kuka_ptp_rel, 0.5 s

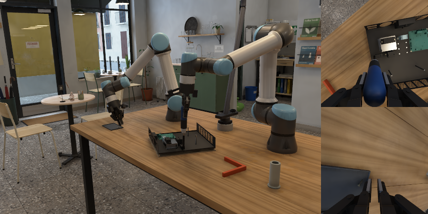R joints -39 13 122 115 75 124, 485 -515 48, -10 41 -91, -21 88 42, 12. L joints 21 1 110 115 89 -16, 468 112 221, 7 -5 -100, -61 -79 0, 32. Camera 1423 1109 567, -61 -76 -22, -78 63 -3

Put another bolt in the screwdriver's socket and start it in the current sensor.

L: PTP_REL {A1 0.18, A2 0.54, A3 -0.74, A4 -0.54, A5 0.24, A6 0.15}
L: GRIP(0.0)
